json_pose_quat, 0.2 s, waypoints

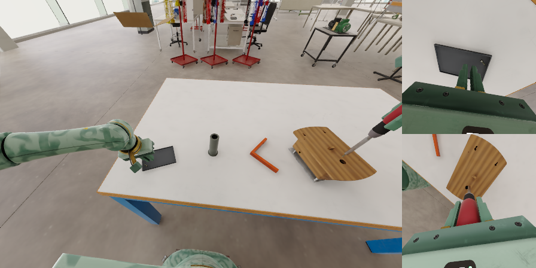R 499 -489 1049, 1 3 -100, 86 -51 0, 35. L 459 254 809, 24 -11 -97, -28 95 -17, 8. Base. Head 6 48. Camera 176 7 1298, 67 6 -74, 10 -100 0
{"right": {"position": [0.499, -0.489, 1.049], "rotation": [0.009, -0.868, -0.496, -0.011], "gripper": 0.035}, "left": {"position": [0.459, 0.254, 0.809], "rotation": [0.111, -0.149, 0.980, -0.072], "gripper": 0.008}, "base": [0.000, 0.000, 0.000], "head": [0.096, 0.833]}

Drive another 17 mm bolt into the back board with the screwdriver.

{"right": {"position": [0.498, -0.524, 1.048], "rotation": [0.006, -0.868, -0.496, -0.011], "gripper": 0.024}, "left": {"position": [0.456, 0.267, 0.804], "rotation": [0.063, -0.289, 0.954, -0.057], "gripper": 0.018}}
